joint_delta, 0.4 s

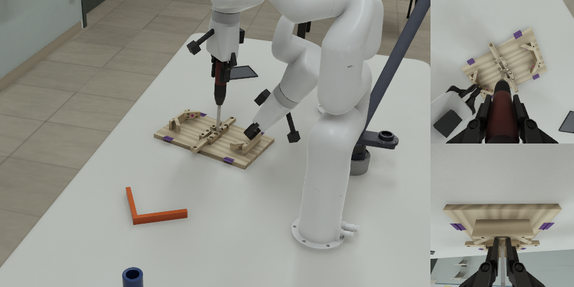R joints 35 7 36 142 -57 47 -47, 280 10 75, 53 -15 -83, 29 96 1, 11. L joints 12 2 36 115 -4 62 95, 390 -21 226, 4 2 -100, 70 -71 1, 34. Camera 65 1464 896, 19 -84 -51, -97 -24 4

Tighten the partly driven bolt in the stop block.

R500509497505488494511501 L500506499465500538497466
